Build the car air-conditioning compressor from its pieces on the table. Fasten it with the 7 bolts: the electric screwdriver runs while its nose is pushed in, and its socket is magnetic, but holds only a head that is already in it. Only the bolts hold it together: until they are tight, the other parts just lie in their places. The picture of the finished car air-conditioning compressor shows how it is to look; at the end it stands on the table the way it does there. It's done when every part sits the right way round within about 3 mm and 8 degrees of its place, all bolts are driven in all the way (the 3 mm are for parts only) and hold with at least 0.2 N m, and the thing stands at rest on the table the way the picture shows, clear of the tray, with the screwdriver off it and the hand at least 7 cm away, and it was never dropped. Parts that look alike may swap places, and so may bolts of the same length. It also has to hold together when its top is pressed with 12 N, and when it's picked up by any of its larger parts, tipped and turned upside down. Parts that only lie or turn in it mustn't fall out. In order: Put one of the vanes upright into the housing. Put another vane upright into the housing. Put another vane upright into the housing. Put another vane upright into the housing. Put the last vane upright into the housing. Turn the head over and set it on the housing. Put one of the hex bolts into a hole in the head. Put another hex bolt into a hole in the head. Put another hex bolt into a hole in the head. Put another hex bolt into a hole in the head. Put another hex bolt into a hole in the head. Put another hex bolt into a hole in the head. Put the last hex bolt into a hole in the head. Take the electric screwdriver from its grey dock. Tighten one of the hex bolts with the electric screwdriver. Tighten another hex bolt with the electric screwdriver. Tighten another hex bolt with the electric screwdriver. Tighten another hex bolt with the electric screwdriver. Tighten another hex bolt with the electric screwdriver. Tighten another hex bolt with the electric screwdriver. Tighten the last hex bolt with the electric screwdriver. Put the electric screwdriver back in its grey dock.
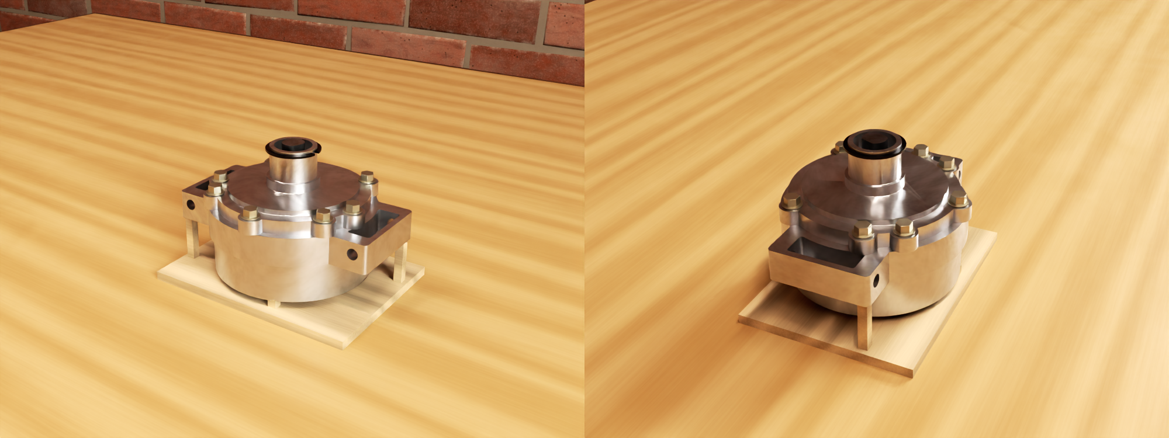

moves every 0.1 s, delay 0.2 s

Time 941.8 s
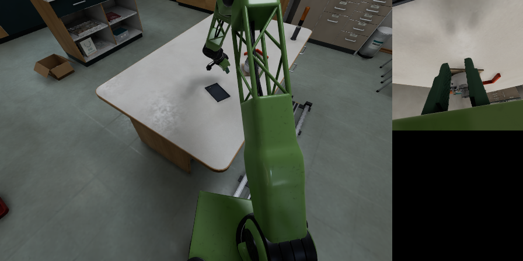C555 R551668483543585530445499583025e534528389 E510555

R469509472489494514500
R469509471489494514500
R470508471488495514504
R473507475489495513500
R479509481491496510500
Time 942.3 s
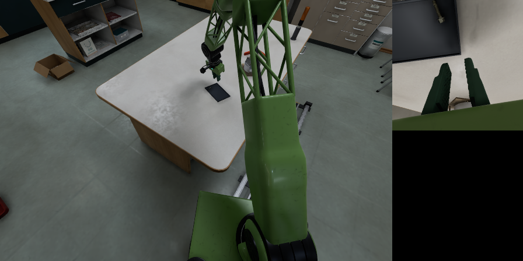C555 R534673468518597517436499577025e534523385 E510555

R488513488494498506500
R495514495497499503500
R499510499499499502497
R500504499
hold
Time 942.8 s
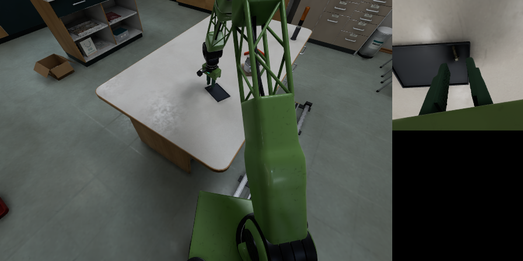C555 R525678460503600505432499573029e534525386 E510555

hold
hold
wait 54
R500500500500500500491
R500501501
R501503501500501499500
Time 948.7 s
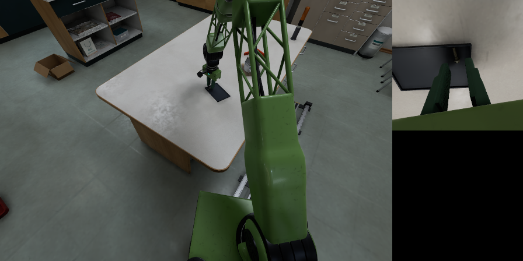C555 R525679460502600505432498573026e534525386 E510555

R501504501
R501505500
R501504500
R500503500
R500503501
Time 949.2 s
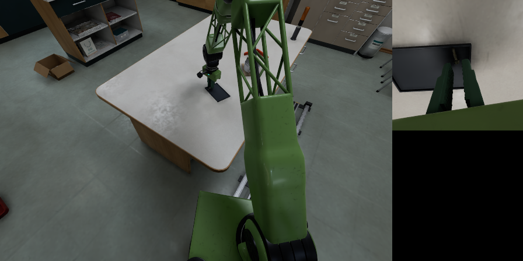C555 R525681460503600505432499574017e534526387 E510555

R500504501
R500504501
R500503500
R501504500
R501504499
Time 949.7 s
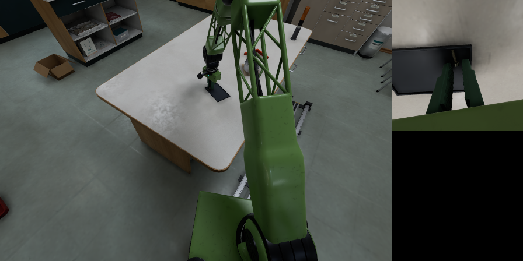C555 R525683460503600505432499574017e534528388 E510555

R500505499
R500500500
hold
hold
hold
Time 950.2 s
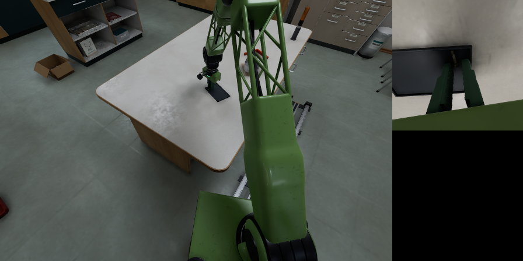C555 R525683460503600505432498574017e534528389 E510555

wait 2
R501501499499500500497
hold
R501502500500500500500
R500501500
R500500500500500500487
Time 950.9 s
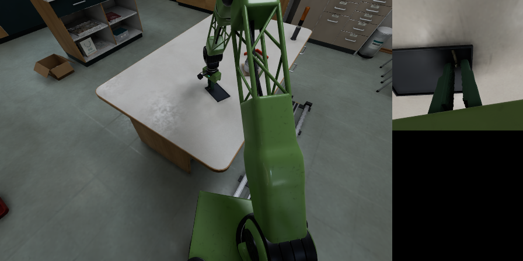C555 R526683460503600504432499574013e534528389 E510555

hold
R500500500
hold
hold
hold
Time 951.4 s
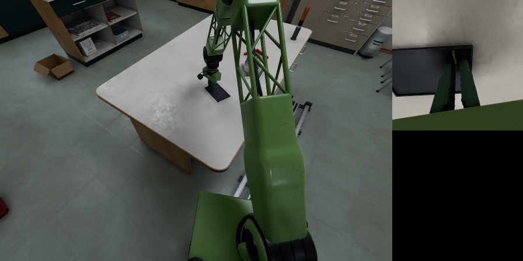C555 R526683460503600504432499574010e534528389 E510555

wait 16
R500499500
R501491501
R503481503502500498500
R512479510506500494500
R522485519509499490500
R528491522511499488500
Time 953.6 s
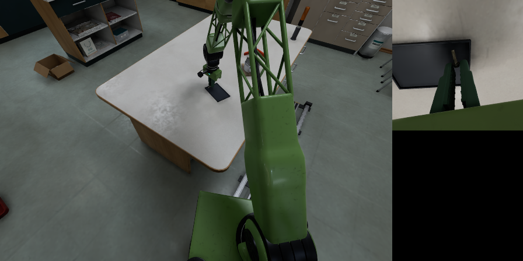C555 R527678461505600507432499574010e534526387 E510555

R529492522511500488500
R528491520511500488500
R526491521511499488500
R525490520512499488500
R526489520512500487500
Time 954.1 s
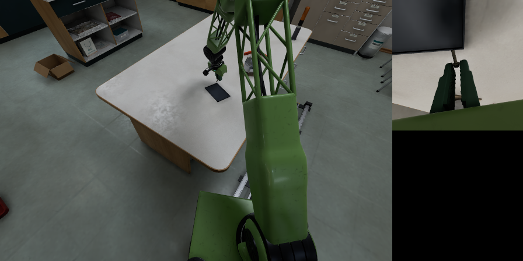C555 R541673472525594524431499573010e535524385 E510555

R526488521512500487500
R527487522512499487500
R529487522513499487500
R530487523514499486500
R529486523514499486500
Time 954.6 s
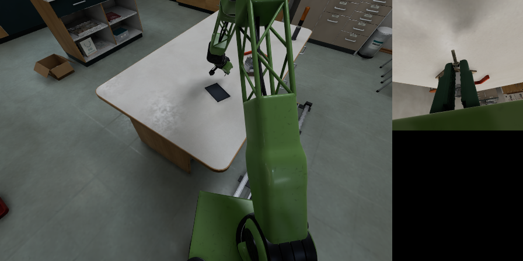C555 R555667483544579543430500572010e536525387 E510555

R530485524514499486500
R531484524514499486500
R531484525514500486500
R529484524514500486500
R528484523514499486500
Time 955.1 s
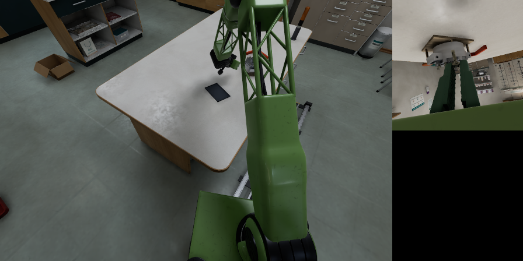C555 R572660495559554560429500571010e540530391 E510555

R528485521514499486500
R528487521514499486500
R527490520513499487500
R522500517509500491500
R514509512505500495500
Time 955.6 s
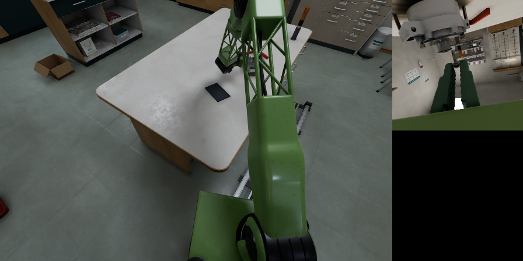C555 R587652507568523570429500570010e546540399 E510555

R506510508
R504507503
hold
R501501500
hold
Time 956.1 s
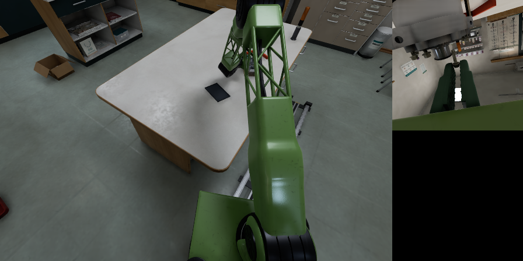C555 R593655511569514571428500570010e550550404 E510555

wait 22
R499501501
R498502501
R498503502
R498502502
R497503502
R497503502
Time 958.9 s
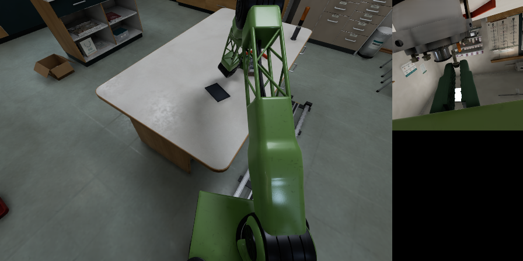C555 R592656512569514571429500570010e550551405 E510555

R498503503
R499502502
R500502500
R500502500
R500502500
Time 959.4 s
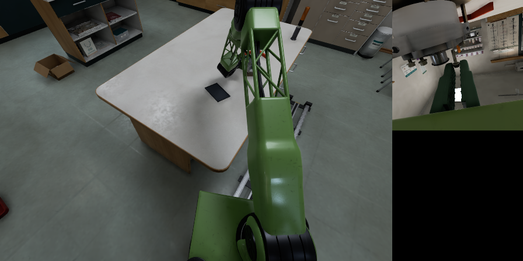C555 R591657513569514571429500570010e549552405 E510555

R500503501
R500503500
R500504500
R500503500
R500504500
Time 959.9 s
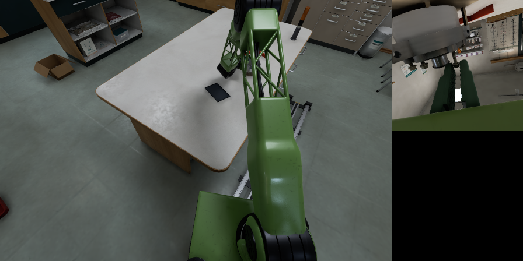C555 R591659513569514571429500570010e549553406 E510555

R500504499
R500503500
R500503500
R501504500
hold
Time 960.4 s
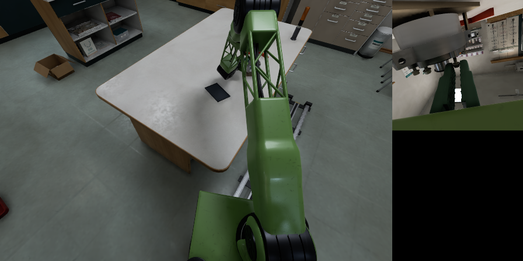C555 R591661513569514571428500570010e549555407 E510555

R500502500
R500501500
hold
hold
hold
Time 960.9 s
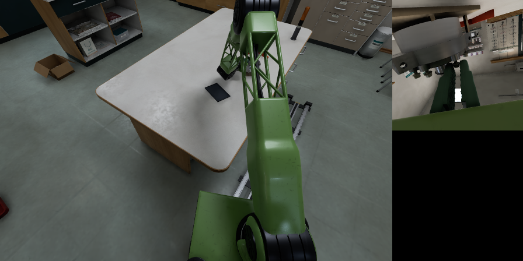C555 R592662513569514571428500570010e549556407 E510555

hold
hold
hold
hold
hold
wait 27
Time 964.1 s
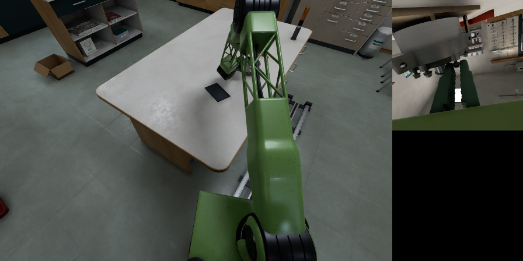C555 R592662513569514571428500570010e549556407 E510555

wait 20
R500500500500500500514
R500500500500500500506
hold
hold
R500499500
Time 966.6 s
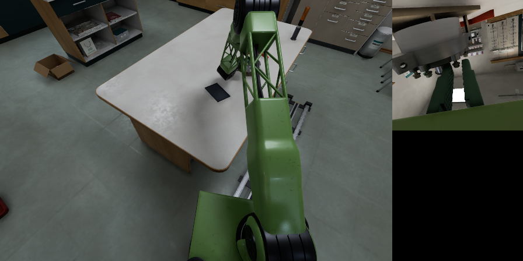C555 R592662513569514571428500570016e549556407 E510555

R499493500
R498486500
R499475500
R501467500
R502466499
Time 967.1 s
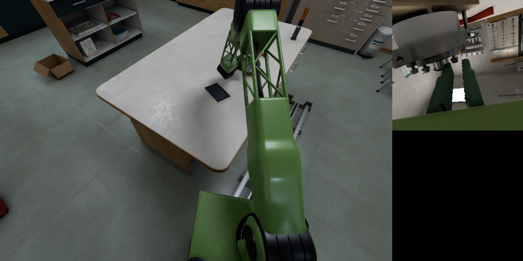C555 R591659513569514571428500570017e549553406 E510555

R501471499
R500480500
R500486500
R500493500
R500496500
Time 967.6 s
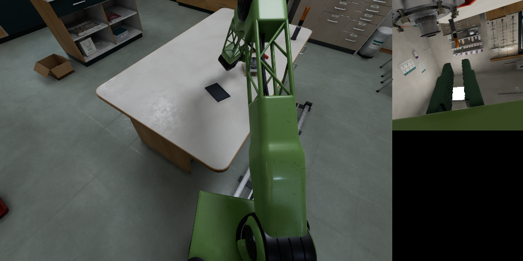C555 R592643513569514571428500570017e550542400 E510555

R500497501
hold
hold
hold
hold
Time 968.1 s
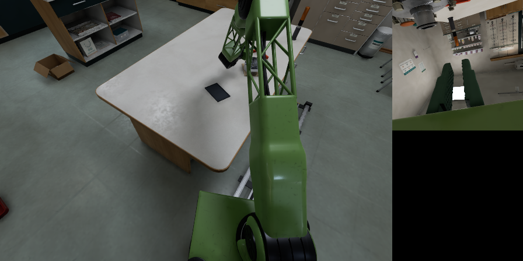C555 R592641513569514571428500570017e550541399 E510555

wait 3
B503499499
B508497497
B514493495
B521490493
B528488491
B534485488
B540482486
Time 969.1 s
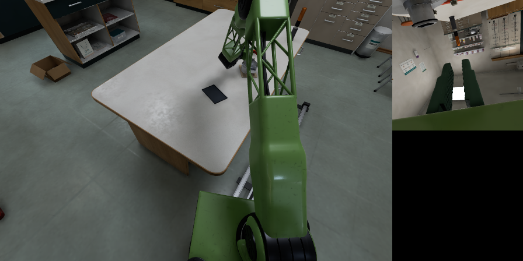C555 R592641513569514571428500570017e550541399 E510555

B546480484
R500501500 B551479483
B555478482
B558477481
B562477479
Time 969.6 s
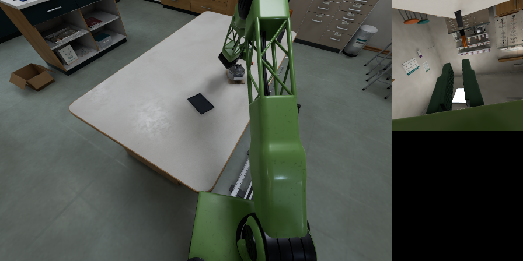C555 R592641513569514571428500570017e550541399 E510555

B565477478
B567477478
B568478478
B568480478
B568481478
